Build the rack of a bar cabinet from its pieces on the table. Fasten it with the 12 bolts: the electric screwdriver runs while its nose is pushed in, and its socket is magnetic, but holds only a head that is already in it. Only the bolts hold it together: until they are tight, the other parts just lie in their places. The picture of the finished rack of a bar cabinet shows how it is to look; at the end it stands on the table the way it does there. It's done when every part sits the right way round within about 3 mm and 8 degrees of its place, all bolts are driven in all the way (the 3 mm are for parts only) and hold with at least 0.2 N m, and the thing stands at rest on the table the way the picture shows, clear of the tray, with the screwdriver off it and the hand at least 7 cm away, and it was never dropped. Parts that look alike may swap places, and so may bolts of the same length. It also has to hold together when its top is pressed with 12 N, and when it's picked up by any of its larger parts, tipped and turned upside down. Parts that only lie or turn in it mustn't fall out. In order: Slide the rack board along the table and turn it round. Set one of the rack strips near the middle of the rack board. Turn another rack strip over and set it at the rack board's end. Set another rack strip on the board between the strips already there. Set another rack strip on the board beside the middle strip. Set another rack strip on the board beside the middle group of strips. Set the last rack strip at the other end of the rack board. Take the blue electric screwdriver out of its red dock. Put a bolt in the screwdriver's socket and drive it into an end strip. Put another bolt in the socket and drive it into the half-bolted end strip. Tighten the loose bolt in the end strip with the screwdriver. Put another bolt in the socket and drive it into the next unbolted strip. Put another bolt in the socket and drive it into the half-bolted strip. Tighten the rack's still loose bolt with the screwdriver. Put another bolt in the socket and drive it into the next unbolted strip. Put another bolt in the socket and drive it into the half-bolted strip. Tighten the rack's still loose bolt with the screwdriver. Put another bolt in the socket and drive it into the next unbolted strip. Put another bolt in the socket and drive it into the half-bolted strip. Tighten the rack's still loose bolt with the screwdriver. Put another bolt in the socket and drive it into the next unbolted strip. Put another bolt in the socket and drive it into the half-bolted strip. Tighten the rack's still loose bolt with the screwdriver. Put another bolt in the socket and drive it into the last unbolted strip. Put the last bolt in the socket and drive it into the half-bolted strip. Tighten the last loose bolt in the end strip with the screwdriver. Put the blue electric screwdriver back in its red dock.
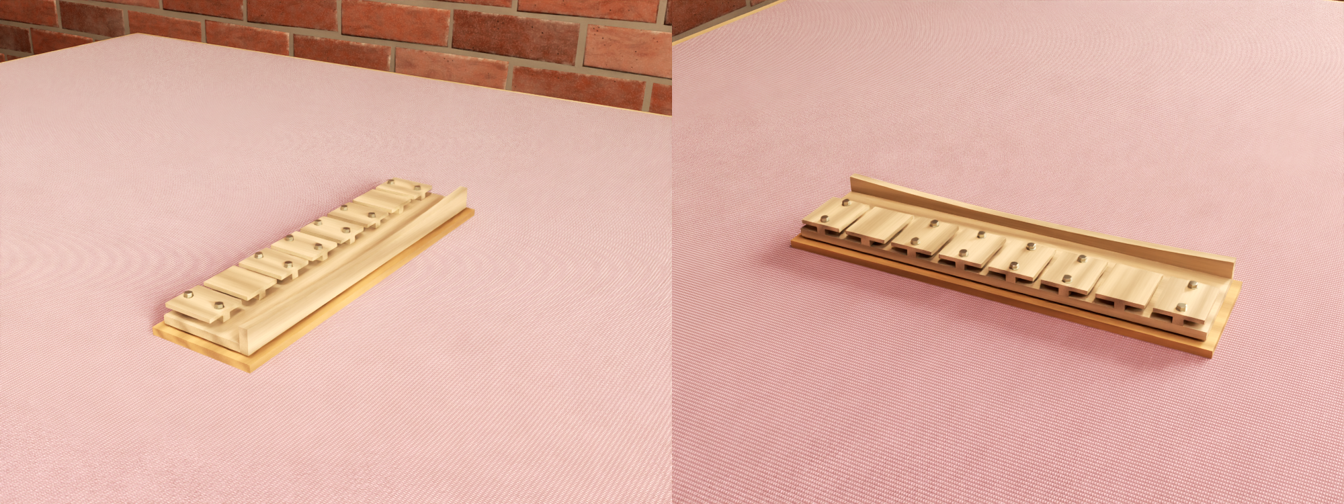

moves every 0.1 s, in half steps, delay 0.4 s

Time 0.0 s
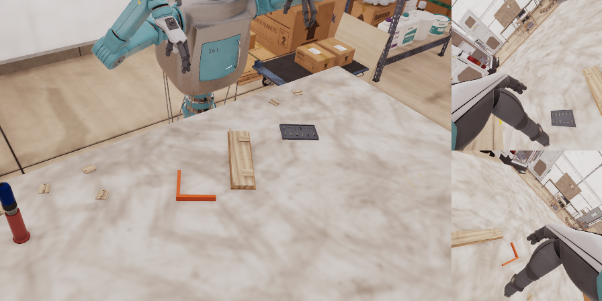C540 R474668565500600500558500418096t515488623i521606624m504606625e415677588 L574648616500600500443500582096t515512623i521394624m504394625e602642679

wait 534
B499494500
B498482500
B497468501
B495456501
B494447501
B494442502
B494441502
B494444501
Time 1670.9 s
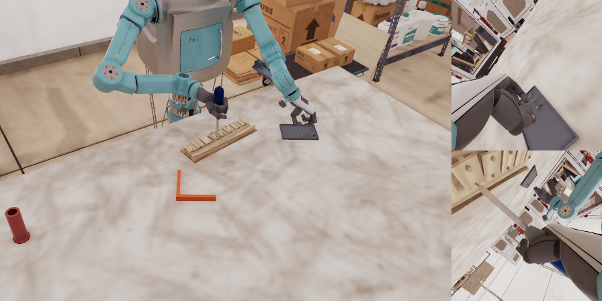C540 R513722568527504404596501527000t537563603i519534573m506533572e412698583 L595753599500600500400500504000t518464606i518442608m506456574e566715673

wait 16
Rm499511485
hold
hold
Rm500511485
hold
hold
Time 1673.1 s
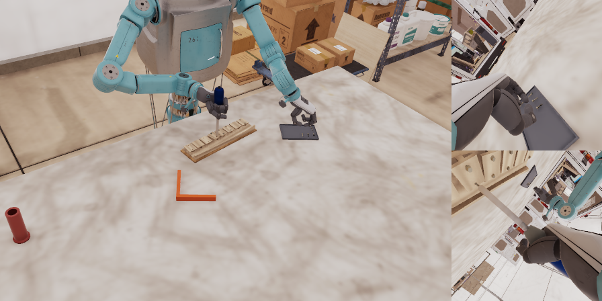C540 R513722568527504404596501527000t537563603i519534573m505533572e412698583 L595753599500600500400500504000t518464606i518442608m506456574e566715673

Ri502512482
hold
hold
hold
hold
hold
hold
Rm501511485
hold
hold
hold
Ri503512483
Rm500511485
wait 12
Ri502513483
hold
Rm499511485
hold
hold
Rm500511485
hold
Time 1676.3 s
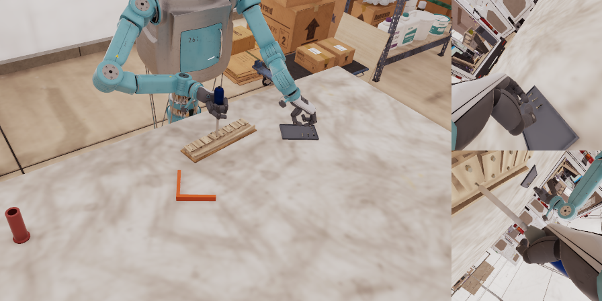C540 R513722568527504404596501527000t537563603i519534573m506533572e412698583 L595753599500600500400500504000t518464606i518442608m506456574e566715673

hold
R502498501
hold
R500500500
R500502500
hold
R499502502
R499502502
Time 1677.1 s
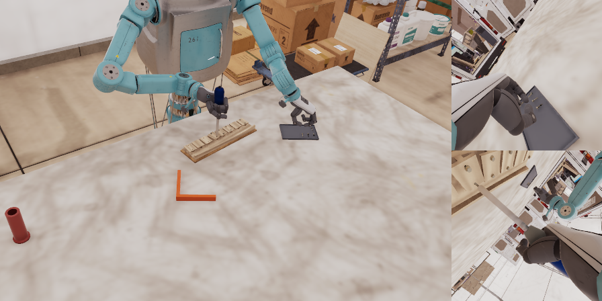C540 R513722568527504404596501527000t537563603i519534573m505533572e412698583 L595753599500600500400500504000t518464606i518442608m506456574e566715673

R500504500m501511485
hold
R500506500i503513484
R500508500
R500510500
hold
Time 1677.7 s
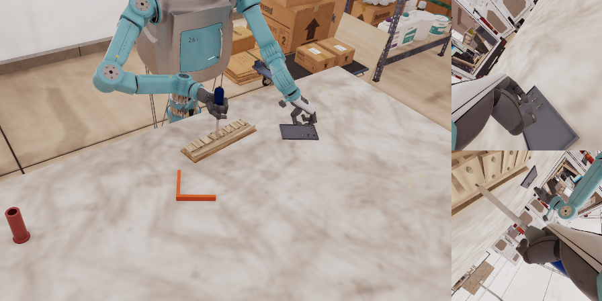C540 R513722568527504404596501527000t537563603i519534573m505533572e412698583 L595753599500600500400500504000t518464606i518442608m506456574e566715673

R499508502
R499510502m500511485
hold
hold
hold
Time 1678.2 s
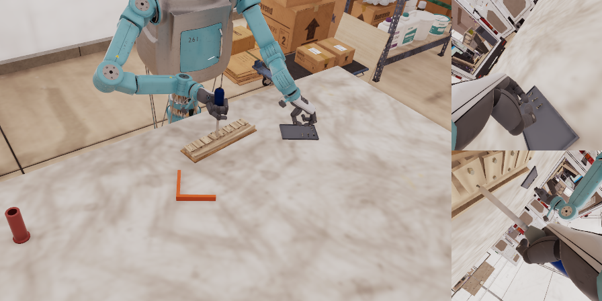C540 R513723568527505404596501527000t537563603i520534573m506533572e412698583 L595753599500600500400500504000t518464606i518442608m506456574e566715673

hold
hold
hold
Ri502512483
hold
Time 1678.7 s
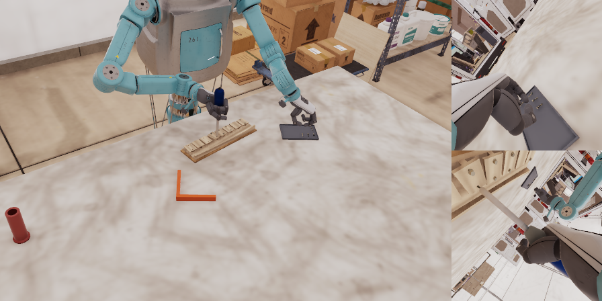C540 R513723568527505404596501527000t537563603i520534573m505533572e412698584 L595753599500600500400500504000t518464606i518442608m506456574e566715673

hold
hold
hold
R497506501
R499502502i503512483
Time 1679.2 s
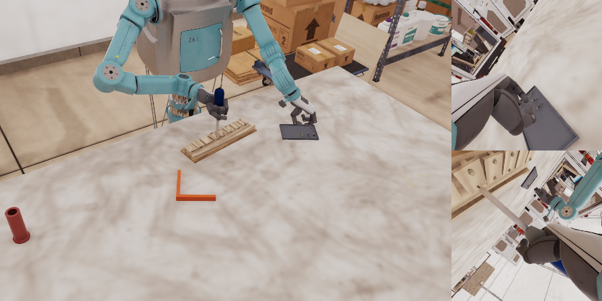C540 R513723568527505404596501527000t537563603i519534573m505533572e412698584 L595753599500600500400500504000t518464606i518442608m506456574e566715673

hold
R500502500
hold
R499504502
hold
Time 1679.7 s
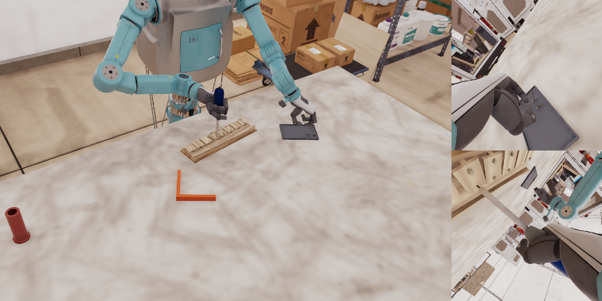C540 R513723568527505404596501527000t537563603i519534573m505533572e412698583 L595753599500600500400500504000t518464606i518442608m506456574e566715673

hold
hold
hold
hold
hold
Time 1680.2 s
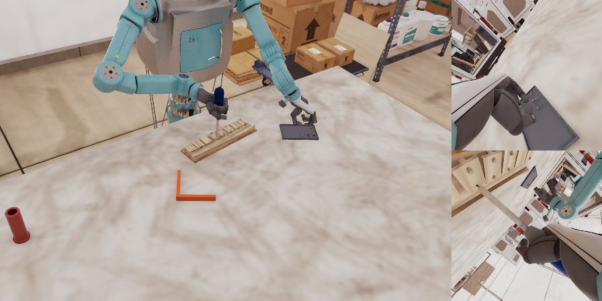C540 R513723568527505404596501527000t537563603i520534573m505533572e412698583 L595753599500600500400500504000t518464606i518442608m506456574e566715673

R500502500
R500500500
R499498502
R501498503
R502496501
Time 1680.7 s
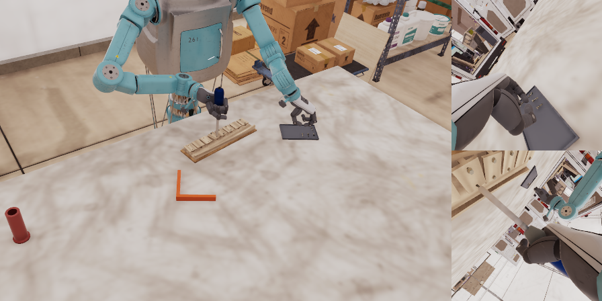C540 R513723568527505404596501527000t537563603i520534573m505533572e412698584 L595753599500600500400500504000t518464606i518442608m506456574e566715673

hold
R500496500
hold
hold
hold
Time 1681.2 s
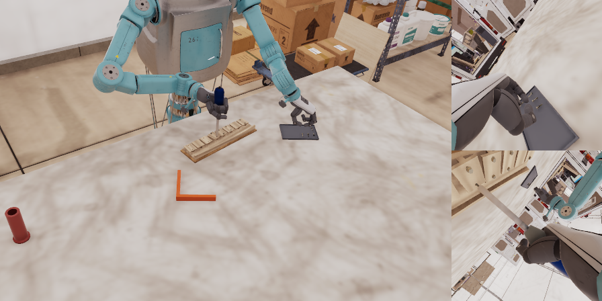C540 R513722568527504404596501527000t537563603i520534573m506533572e412698583 L595753599500600500400500504000t518464606i518442608m506456574e566715673

hold
hold
hold
hold
hold
hold
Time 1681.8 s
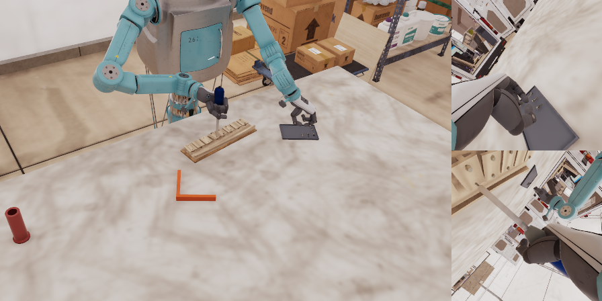C540 R513722568527504404596501527000t537563603i520534573m506533572e412698583 L595753599500600500400500504000t518464606i518442608m506456574e566715673

hold
hold
Ri502512482
hold
hold
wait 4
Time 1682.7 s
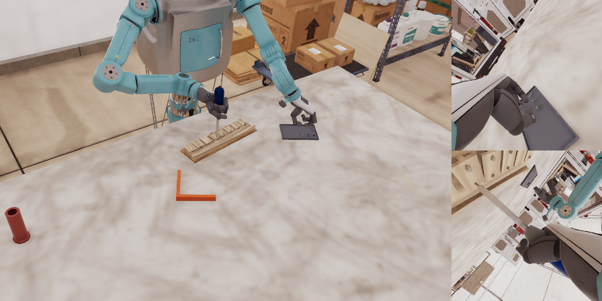C540 R513722568527504404596501527000t537563603i519534573m506533572e412698583 L595753599500600500400500504000t518464606i518442608m506456574e566715673

hold
hold
hold
Ri502512483
hold
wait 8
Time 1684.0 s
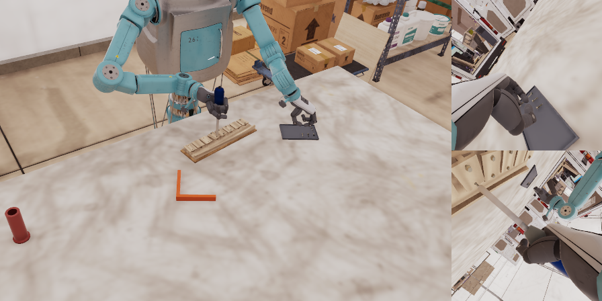C540 R513722568527504404596501527000t537563603i520534573m506533572e412698583 L595753599500600500400500504000t518464606i518442608m506456574e566715673

hold
hold
hold
hold
hold
Ri503512483
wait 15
Ri502513483
hold
hold
Rm499511485
hold
hold
Rm500511485
hold
hold
hold
hold
hold
hold
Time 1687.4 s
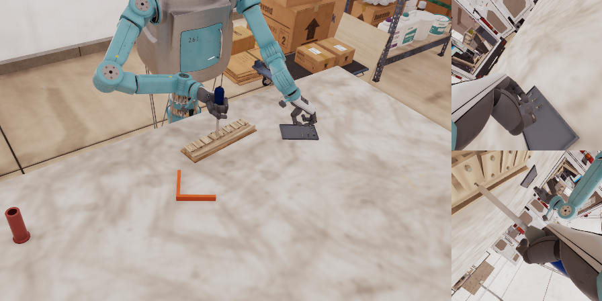C540 R513722568527504404596501527000t537563603i519534573m505533572e412698583 L595753599500600500400500504000t518464606i518442608m506456574e566715673

hold
hold
Rm501511485
hold
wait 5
Rm500511485
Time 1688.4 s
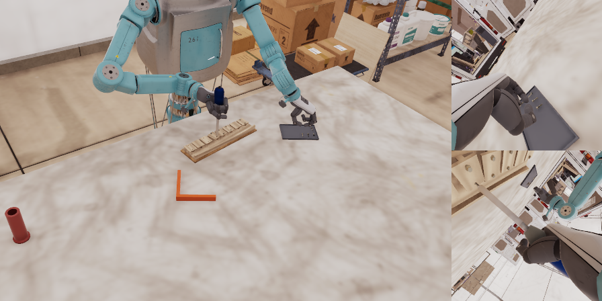C540 R513722568527504404596501527000t537563603i519534573m506533572e412698583 L595753599500600500400500504000t518464606i518442608m506456574e566715673

hold
hold
Ri503513484
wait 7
Ri502512483
hold
hold
hold
hold
R500498500m499511485
hold
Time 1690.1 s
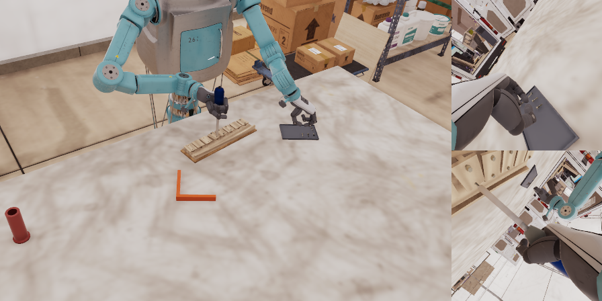C540 R513722568527504404596501527000t537563603i519534573m506533572e412698583 L595753599500600500400500504000t518464606i518442608m506456574e566715673

hold
R502498501m500511485
hold
R500500500
R499502502
R499504502
Re504496497
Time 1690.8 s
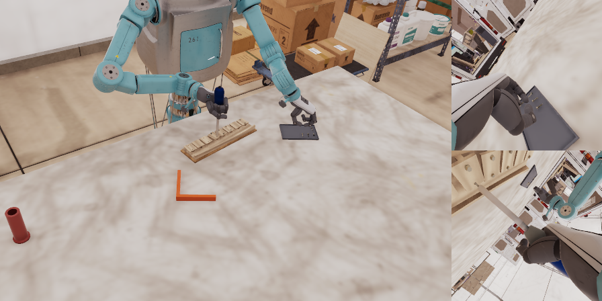C540 R513722568527504404596501527000t537563603i519534573m505533572e412698583 L595753599500600500400500504000t518464606i518442608m506456574e566715673

R500502500
R500504500
R500506500
Rm501511485
R500508500
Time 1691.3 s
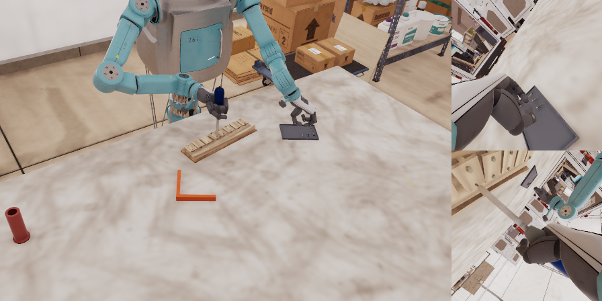C540 R513722568527504404596501527000t537563603i519534573m505533572e412698583 L595753599500600500400500504000t518464606i518442608m506456574e566715673

hold
R499508502
R499508502
R500510500
hold
R499508502
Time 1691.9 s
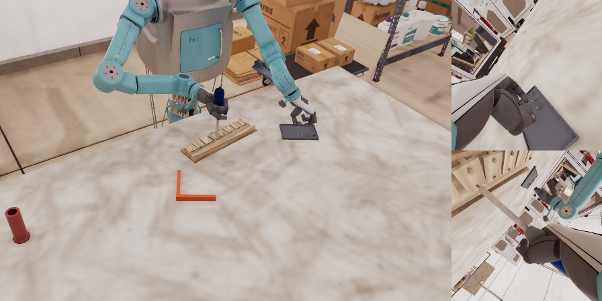C540 R513723568527505404596501527000t537563603i519534573m506533572e412698583 L595753599500600500400500504000t518464606i518442608m506456574e566715673

hold
hold
hold
hold
Ri503512483
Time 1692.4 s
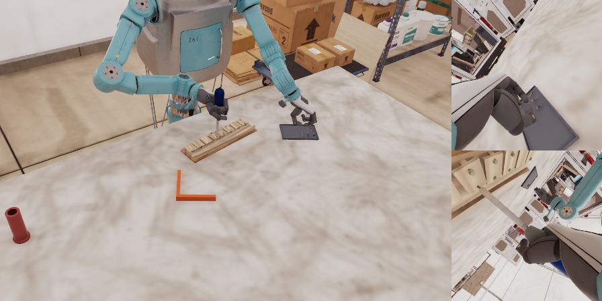C540 R513723568527505404596501527000t537563603i519534573m506533572e412698583 L595753599500600500400500504000t518464606i518442608m506456574e566715673

Rm500511485
hold
hold
R499504502
R499502502
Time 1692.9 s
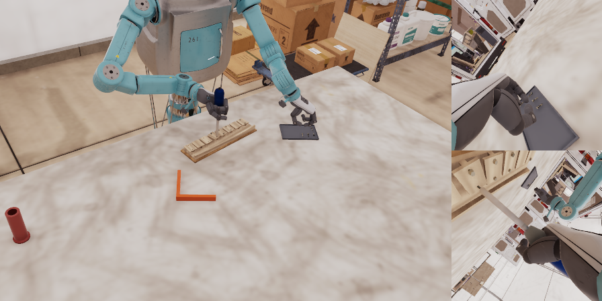C540 R513723568527505404596501527000t537563603i519534573m506533572e412698583 L595753599500600500400500504000t518464606i518442608m506456574e566715673

R500502500
R500502500
hold
hold
hold
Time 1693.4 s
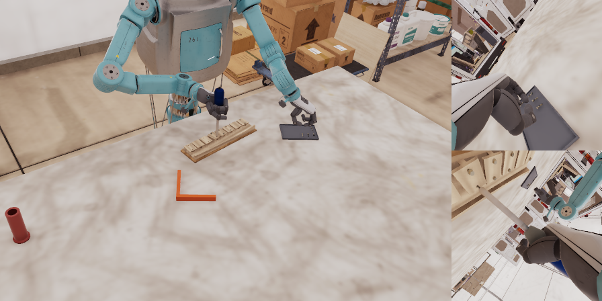C540 R513723568527505404596501527000t537563603i520534573m505533572e412698583 L595753599500600500400500504000t518464606i518442608m506456574e566715673

hold
hold
hold
hold
hold
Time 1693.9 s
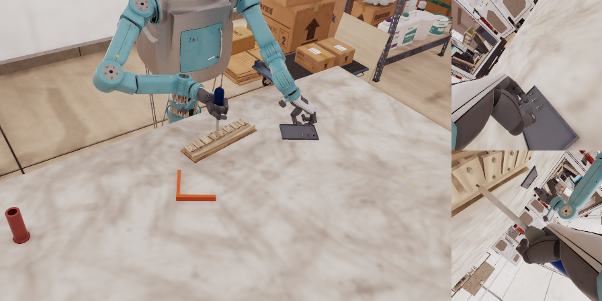C540 R513723568527505404596501527000t537563603i520534573m505533572e412698583 L595753599500600500400500504000t518464606i518442608m506456574e566715673

hold
R502502501i502512482
R502500501
R499498502
R499498502
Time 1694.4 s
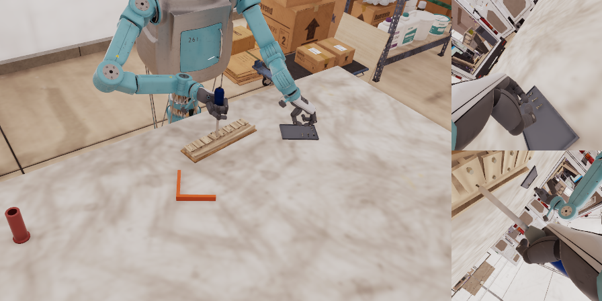C540 R513723568527505404596501527000t537563603i520534573m505533572e412698583 L595753599500600500400500504000t518464606i518442608m506456574e566715673

R499496502
hold
hold
hold
hold
